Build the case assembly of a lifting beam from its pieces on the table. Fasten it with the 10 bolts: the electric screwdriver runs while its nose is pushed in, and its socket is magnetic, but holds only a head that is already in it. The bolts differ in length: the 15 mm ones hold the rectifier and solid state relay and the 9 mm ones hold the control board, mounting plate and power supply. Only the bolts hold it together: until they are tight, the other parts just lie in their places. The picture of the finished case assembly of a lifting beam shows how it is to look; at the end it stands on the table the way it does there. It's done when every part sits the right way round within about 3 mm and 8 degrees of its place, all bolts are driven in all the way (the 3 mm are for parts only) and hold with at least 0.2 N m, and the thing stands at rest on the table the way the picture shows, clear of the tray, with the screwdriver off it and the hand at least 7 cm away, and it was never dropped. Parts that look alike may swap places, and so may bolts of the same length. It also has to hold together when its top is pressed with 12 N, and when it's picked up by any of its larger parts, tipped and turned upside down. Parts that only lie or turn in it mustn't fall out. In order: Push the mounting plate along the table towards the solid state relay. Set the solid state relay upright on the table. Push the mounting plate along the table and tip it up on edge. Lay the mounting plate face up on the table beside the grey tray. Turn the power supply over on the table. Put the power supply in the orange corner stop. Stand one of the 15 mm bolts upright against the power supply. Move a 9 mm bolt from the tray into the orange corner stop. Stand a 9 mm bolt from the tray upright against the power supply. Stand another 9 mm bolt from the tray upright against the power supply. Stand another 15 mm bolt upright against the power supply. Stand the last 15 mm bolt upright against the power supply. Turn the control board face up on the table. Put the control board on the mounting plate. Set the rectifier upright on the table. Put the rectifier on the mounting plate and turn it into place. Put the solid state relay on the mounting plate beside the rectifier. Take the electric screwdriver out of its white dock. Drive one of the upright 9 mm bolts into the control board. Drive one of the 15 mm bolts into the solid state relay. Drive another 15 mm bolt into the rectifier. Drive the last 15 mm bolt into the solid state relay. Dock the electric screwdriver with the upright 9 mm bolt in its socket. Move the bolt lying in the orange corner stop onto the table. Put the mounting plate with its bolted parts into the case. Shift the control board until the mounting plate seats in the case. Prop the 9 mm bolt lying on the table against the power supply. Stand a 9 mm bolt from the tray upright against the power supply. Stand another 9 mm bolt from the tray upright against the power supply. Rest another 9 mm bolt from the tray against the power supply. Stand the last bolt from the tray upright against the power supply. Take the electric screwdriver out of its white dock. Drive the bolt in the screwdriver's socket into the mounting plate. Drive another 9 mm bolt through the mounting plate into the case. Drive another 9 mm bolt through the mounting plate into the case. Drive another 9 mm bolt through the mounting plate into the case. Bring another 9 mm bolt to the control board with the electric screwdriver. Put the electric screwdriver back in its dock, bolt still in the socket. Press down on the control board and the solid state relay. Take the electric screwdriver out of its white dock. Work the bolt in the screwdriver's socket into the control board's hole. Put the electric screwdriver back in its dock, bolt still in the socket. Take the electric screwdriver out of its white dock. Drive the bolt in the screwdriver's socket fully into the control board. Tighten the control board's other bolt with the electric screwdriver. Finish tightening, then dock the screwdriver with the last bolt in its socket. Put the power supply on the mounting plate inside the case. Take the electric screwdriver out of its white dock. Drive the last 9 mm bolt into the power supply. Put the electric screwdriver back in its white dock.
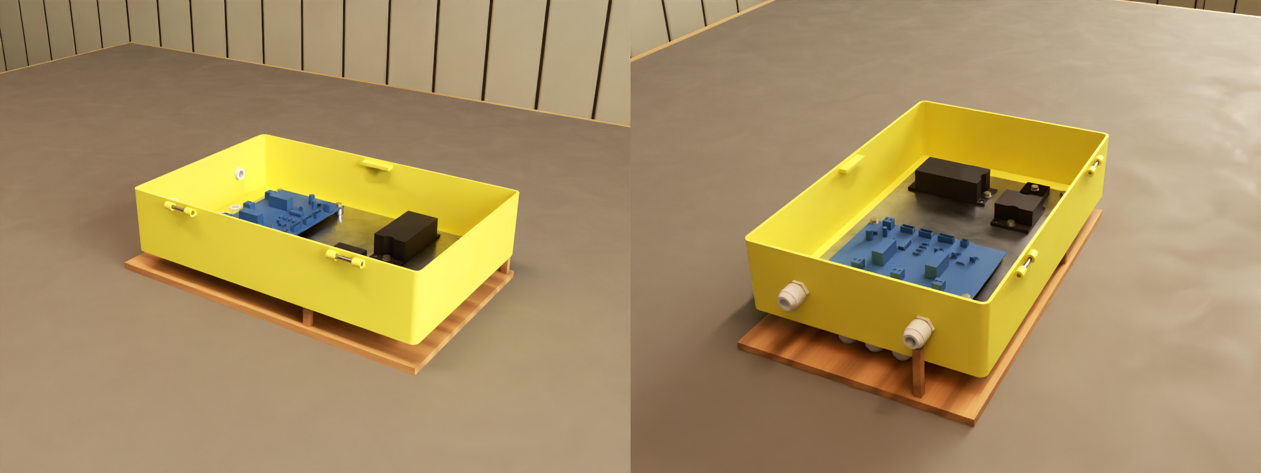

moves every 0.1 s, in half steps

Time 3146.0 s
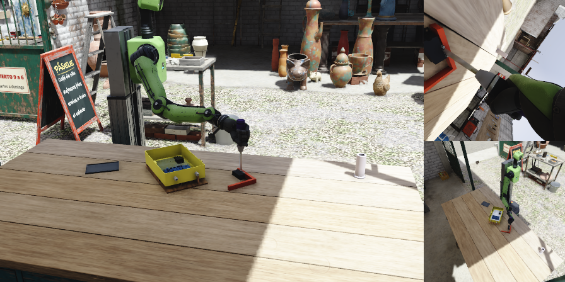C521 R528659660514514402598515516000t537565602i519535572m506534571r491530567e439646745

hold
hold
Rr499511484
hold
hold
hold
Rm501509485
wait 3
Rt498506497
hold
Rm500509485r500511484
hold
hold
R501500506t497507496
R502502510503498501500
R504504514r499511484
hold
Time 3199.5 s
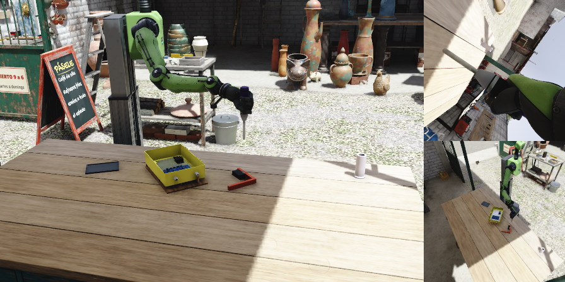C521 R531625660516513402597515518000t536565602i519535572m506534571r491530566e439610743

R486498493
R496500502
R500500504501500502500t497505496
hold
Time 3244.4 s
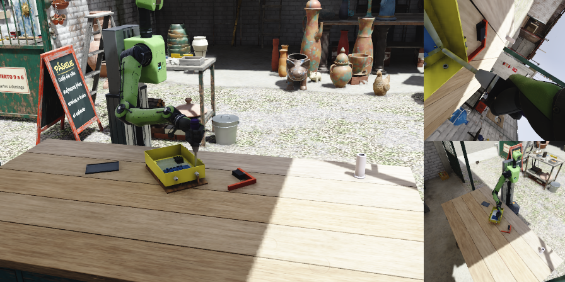C521 R478655652500513401599514502000t536563603i520535572m505534571r492530566e396651742

Rr498511487
hold
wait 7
R500502504
R500504504r499511488
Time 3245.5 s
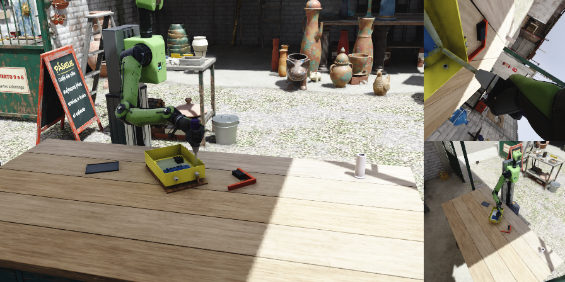C521 R478655652500513401599514502000t536563603i520535572m505534571r491530566e396651742

R501504506503498501500
R501504506
R500506504
R499506503
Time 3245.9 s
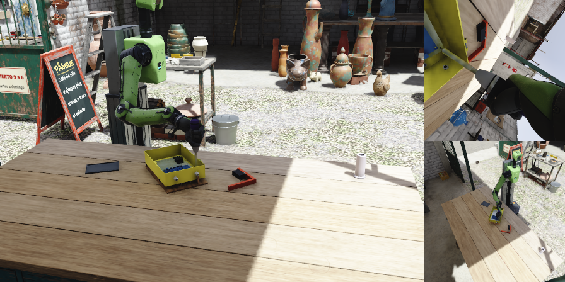C521 R479656653500513401599514502000t536563603i519535572m505534571r491530566e396651742

R499508503m501508483
hold
R500506500
R499506498r500512488
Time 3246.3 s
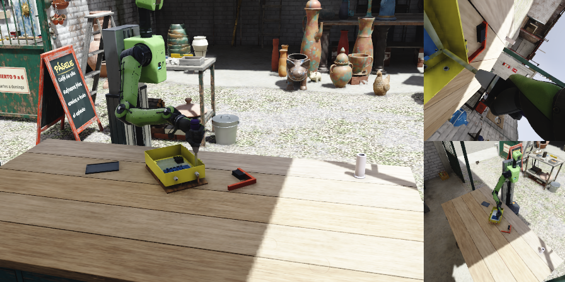C521 R479656653500513401599514502000t536563603i519535572m506534571r491530566e396651742

hold
Rm500508484
hold
hold
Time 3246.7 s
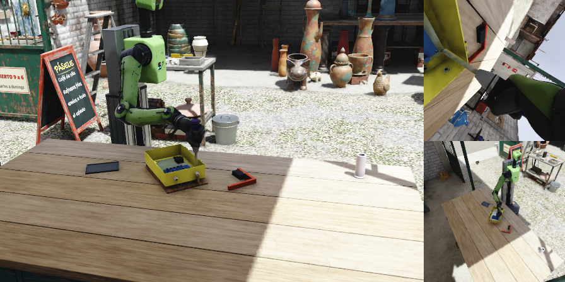C521 R479656654501513401599514502000t536563603i520535572m505534571r492530566e396651742

hold
Rr499511487
hold
hold
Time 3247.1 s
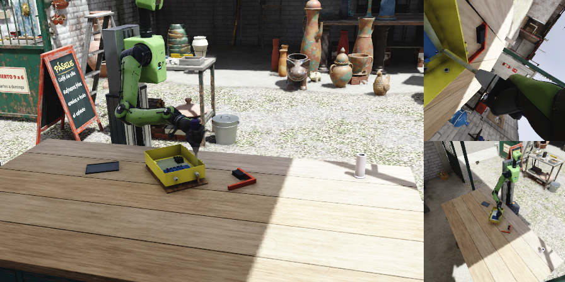C521 R479656654501514401599514502000t536563603i519535572m505534571r491530566e396651742

hold
R498502492498498501500
hold
hold
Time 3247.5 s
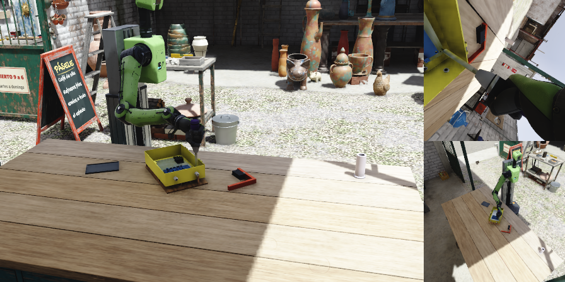C521 R479656654501513401599513503000t536563603i519535572m505534571r491530566e396651742

hold
Rr498511488
hold
hold
